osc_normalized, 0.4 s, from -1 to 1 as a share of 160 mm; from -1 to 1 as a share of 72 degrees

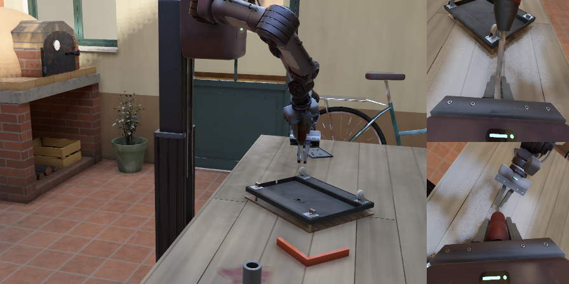R 359 -1 944, 0 50 -86, 83 48 28, 35. L 360 87 817, 0 -74 -68, -100 1 0, 11. Base. Camera 518 -1747 1367, -26 93 -26, 96 27 1

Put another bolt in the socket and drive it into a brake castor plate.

[-0.007, -0.026, 0.044, -0.006, 0.003, -0.010, 0.99, 0.000, 0.003, 0.004, 0.000, 0.000, 0.000, 0.82, 0.000, 0.000, 0.000]
